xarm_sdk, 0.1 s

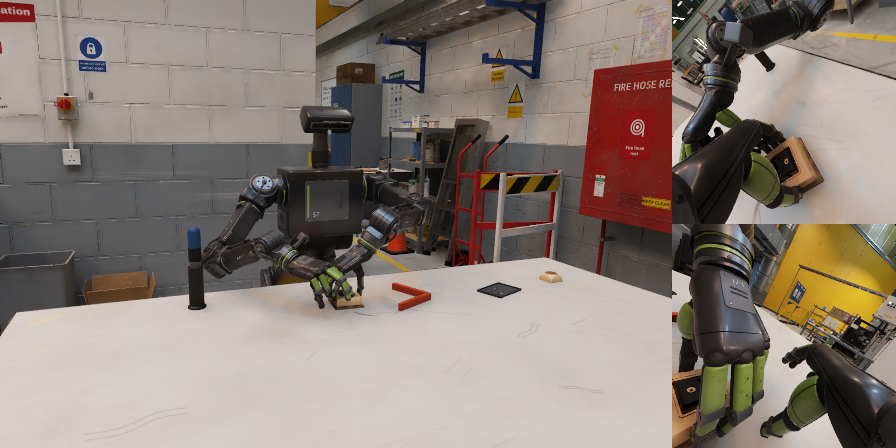R 620 -167 49, 31 40 -87, 79 40 46, 90, tips 15 -6 124, 24 99 125, 6 100 125, -10 40 66, -21 40 59. L 533 -103 28, 0 2 -100, 10 99 2, 63, tips 15 -9 124, 21 -87 125, 4 -87 125, -12 -87 122, -28 -90 109. Base. Camera 1715 -581 468, -92 35 -19, 35 94 1
right.set_servo_cartesian([620.1, -167.0, 49.2, 151.8, -10.9, 122.7])
right.set_gripper_position(798)
right.move_thumb(14.9, -5.7, 124.4)
right.move_index(23.6, 99.2, 125.4)
right.move_middle(6.1, 99.6, 125.3)
right.move_ring(-10.0, 40.3, 66.0)
right.move_little(-21.2, 39.6, 59.5)
left.set_servo_cartesian([532.6, -102.7, 28.1, 179.1, 0.2, 174.0])
left.set_gripper_position(561)
left.move_thumb(14.6, -8.6, 124.4)
left.move_index(21.0, -87.0, 125.3)
left.move_middle(4.1, -86.9, 124.7)
left.move_ring(-12.0, -87.5, 121.7)
left.move_little(-27.7, -89.9, 109.0)
base.move(0.0, 0.0, 0.0)

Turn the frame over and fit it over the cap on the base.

right.set_servo_cartesian([620.2, -166.9, 49.3, 151.8, -10.9, 122.7])
right.set_gripper_position(800)
right.move_thumb(15.0, -6.3, 124.3)
right.move_index(23.5, 99.5, 125.4)
right.move_middle(6.0, 100.3, 125.1)
right.move_ring(-10.1, 40.4, 65.4)
right.move_little(-21.5, 39.5, 58.8)
left.set_servo_cartesian([532.1, -101.5, 25.2, 179.0, 0.1, 175.0])
left.set_gripper_position(420)
left.move_thumb(14.8, -13.6, 124.5)
left.move_index(21.0, -85.2, 125.4)
left.move_middle(4.1, -85.6, 125.6)
left.move_ring(-12.2, -86.4, 121.7)
left.move_little(-27.4, -89.2, 109.1)
base.move(0.1, -0.1, 0.0)
